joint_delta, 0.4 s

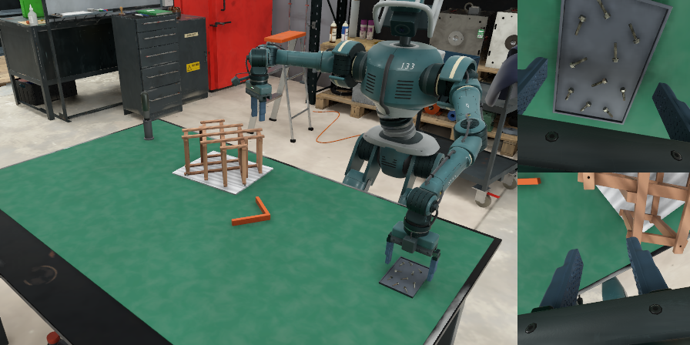R joints 95 66 -83 103 94 -100 58, 441 -340 273, 1 0 -100, -35 -94 0, 46. L joints 76 28 -100 34 96 -71 8, 608 347 37, 0 0 -100, -3 100 0, 108. Torso joints 396. Base. Camera 1642 674 821, -69 -58 -44, -65 76 1

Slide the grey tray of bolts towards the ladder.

R499501501499500501498500 L497497501497499502500500 B500500500
